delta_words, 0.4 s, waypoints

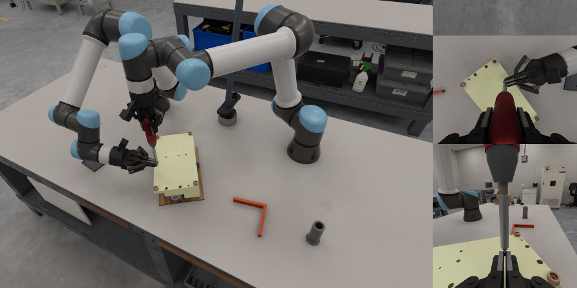R -267 758 694, 98 16 -12, -13 2 -99, 2. L -239 574 690, -4 100 -1, -88 -3 47, 33. Camera 911, -2 69 72, 100 2 0

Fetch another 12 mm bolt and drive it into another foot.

R up 1 tipaway 0 close 2 L left 4 down 1 away 1 tipnear 1 cw 18 tipright 1 close 9
